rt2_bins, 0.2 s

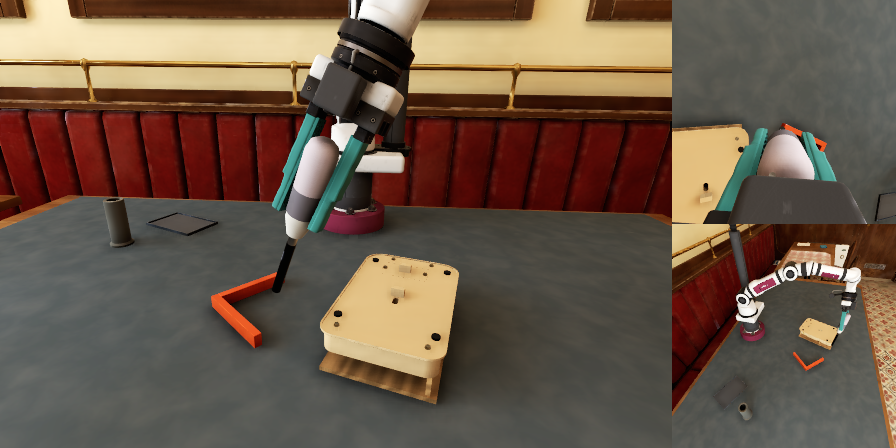R 549 -43 217, 5 -41 -91, -36 -86 37, 33. Camera 898 12 334, -93 -5 -35, -6 100 1

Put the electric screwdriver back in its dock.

0 122 91 136 134 128 116 255
